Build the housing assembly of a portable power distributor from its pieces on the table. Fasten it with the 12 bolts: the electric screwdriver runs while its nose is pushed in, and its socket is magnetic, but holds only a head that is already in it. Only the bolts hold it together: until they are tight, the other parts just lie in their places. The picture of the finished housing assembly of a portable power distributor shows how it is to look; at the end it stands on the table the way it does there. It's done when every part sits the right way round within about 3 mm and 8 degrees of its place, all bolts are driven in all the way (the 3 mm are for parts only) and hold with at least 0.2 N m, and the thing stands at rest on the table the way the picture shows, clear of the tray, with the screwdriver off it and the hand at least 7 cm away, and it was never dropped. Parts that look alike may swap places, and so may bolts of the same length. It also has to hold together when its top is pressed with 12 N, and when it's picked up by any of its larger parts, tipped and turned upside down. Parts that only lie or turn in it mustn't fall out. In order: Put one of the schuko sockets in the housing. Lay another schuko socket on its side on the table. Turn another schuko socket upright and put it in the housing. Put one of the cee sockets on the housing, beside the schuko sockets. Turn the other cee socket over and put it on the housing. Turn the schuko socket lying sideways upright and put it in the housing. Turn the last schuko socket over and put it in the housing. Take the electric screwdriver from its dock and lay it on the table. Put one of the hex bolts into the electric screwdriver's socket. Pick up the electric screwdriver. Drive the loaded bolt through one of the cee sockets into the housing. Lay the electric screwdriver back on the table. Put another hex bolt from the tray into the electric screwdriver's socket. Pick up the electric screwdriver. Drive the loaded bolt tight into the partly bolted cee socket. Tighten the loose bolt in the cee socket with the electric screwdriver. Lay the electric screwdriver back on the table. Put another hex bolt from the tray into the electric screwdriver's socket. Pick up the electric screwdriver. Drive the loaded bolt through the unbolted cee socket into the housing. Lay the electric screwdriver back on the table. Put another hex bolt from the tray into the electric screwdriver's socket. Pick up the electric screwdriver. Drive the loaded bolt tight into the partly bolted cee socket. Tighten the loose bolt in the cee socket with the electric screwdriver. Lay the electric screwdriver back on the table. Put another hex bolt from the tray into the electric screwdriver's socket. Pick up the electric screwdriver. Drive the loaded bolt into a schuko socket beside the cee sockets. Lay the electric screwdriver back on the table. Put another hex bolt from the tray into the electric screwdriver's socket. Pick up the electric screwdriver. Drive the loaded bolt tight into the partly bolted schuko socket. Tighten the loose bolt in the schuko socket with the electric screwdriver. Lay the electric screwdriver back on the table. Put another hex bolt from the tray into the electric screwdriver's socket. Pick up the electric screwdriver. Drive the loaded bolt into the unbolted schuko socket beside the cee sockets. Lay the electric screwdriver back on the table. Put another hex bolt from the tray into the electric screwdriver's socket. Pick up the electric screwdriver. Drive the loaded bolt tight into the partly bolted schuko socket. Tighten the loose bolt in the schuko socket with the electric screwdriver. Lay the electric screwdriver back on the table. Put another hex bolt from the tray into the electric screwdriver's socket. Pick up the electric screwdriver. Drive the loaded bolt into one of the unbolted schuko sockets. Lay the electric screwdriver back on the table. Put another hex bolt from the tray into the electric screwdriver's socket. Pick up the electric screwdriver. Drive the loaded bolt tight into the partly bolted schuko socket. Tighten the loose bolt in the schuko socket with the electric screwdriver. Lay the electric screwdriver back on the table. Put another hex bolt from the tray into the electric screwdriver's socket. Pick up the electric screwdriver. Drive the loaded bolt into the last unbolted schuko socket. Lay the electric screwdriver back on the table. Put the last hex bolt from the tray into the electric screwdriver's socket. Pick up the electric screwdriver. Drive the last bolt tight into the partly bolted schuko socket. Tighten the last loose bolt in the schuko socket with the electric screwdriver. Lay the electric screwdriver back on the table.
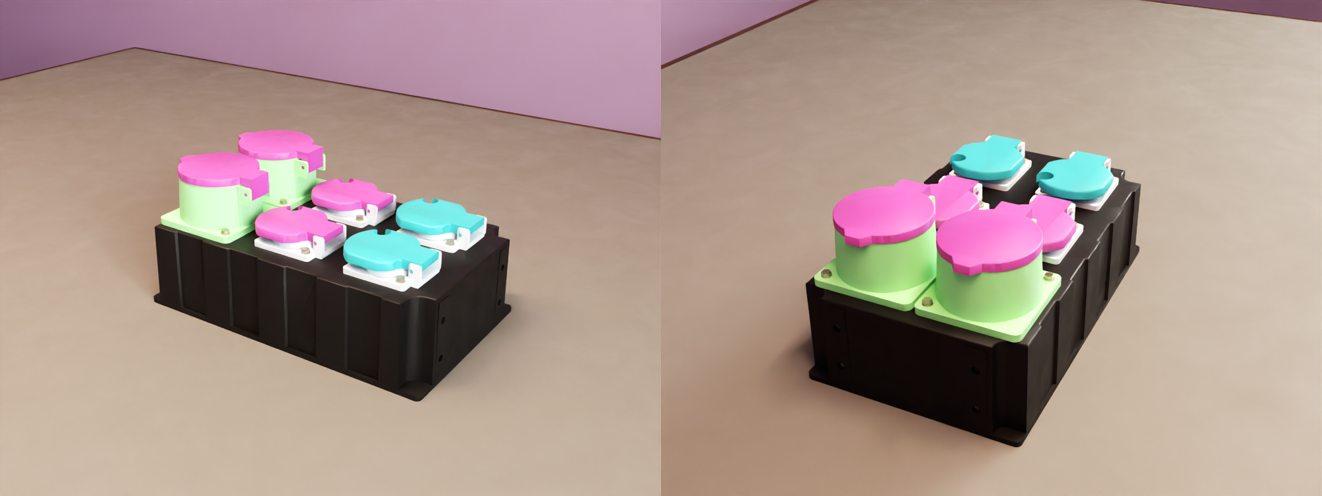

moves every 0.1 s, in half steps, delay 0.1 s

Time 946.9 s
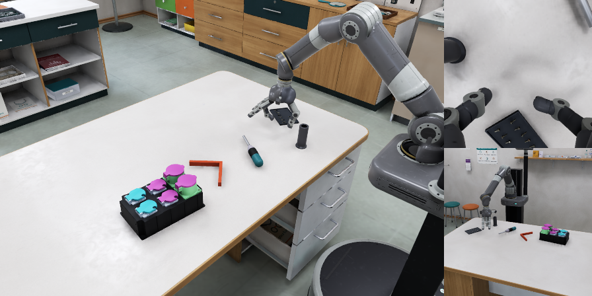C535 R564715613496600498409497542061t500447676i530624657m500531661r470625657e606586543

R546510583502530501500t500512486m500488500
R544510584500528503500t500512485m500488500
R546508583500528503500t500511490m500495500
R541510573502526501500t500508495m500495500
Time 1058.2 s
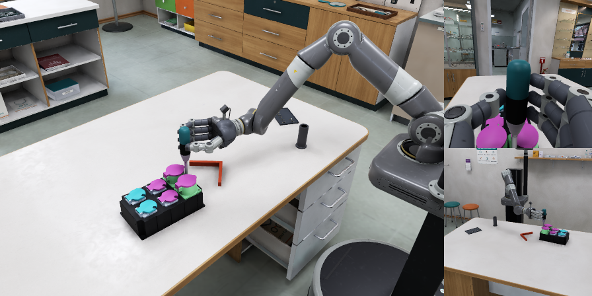C535 R472673505414499449449500586030t500472675i530524678m500524678r470524678e595598543

R500508503
R500470500
R502434501
R503440503
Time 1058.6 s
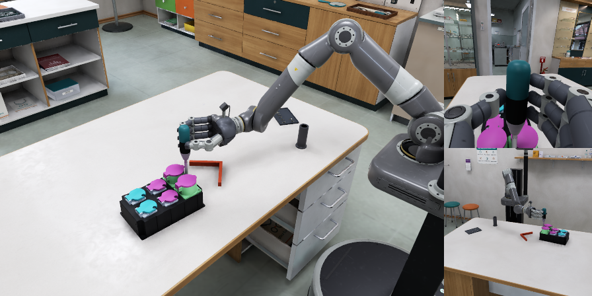C535 R472667505414500449449500586030t500471675i530524677m500524678r470524678e597593539

R502472501
hold
hold
hold
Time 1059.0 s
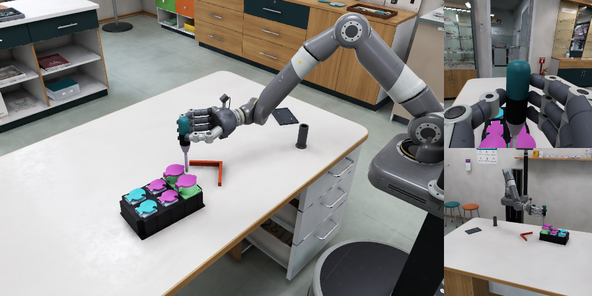C535 R472664505414501450450500586030t500471676i530524677m500524678r470524678e599591539

hold
hold
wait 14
R500490500
R502480501
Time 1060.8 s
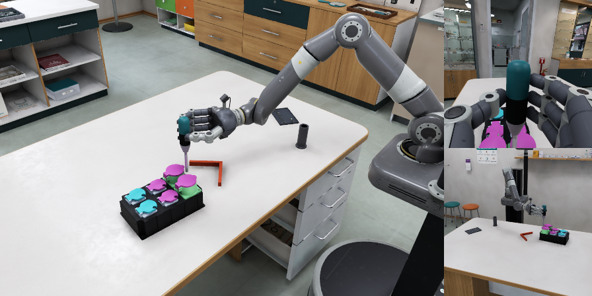C535 R472663505414500449449500586030t500471676i530524677m500524678r470524678e599590539

R508468506503496497500
R517462517508490491500
R531460528513482485500
R543468536518474476500
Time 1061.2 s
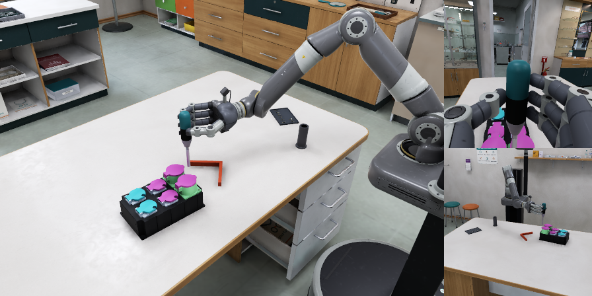C535 R473658507416504447447499585030t500471676i530524677m500524678r470524678e603586538

R549490544523470472500e524474484
R552516554527466471500e498490472
R554534551530464470500
R554544551532466472500
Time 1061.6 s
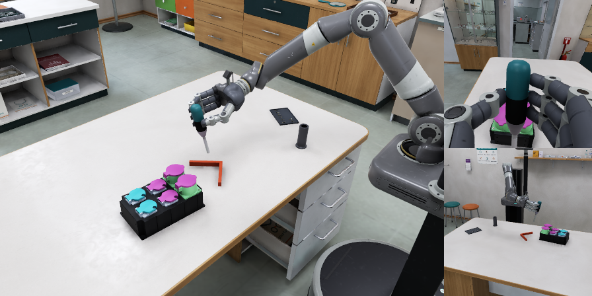C535 R486657517435533432427498569030t500471676i530524677m500524678r470524678e607580534

R554552551532466474500
R549558544532466477500
R546564539532468480500
R547564537534468481500
